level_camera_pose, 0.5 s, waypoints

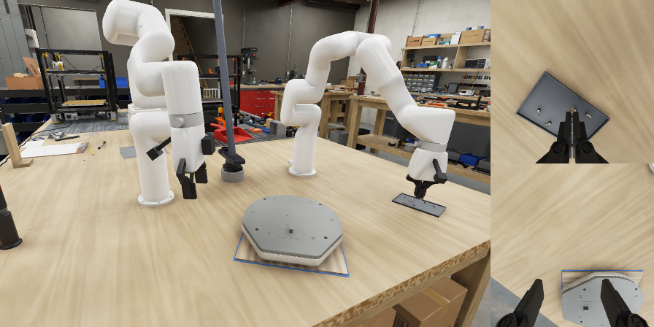R -118 270 591, 7 100 2, 16 -3 99, 76. L 616 394 830, -3 100 -4, -98 -2 17, 2. Camera 456, 1 34 94, 100 -2 0
R471568398507600502516497599076 L654598458497600496402498517002

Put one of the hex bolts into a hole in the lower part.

R499570408521598505500494600021 L635591454480596480411491544000
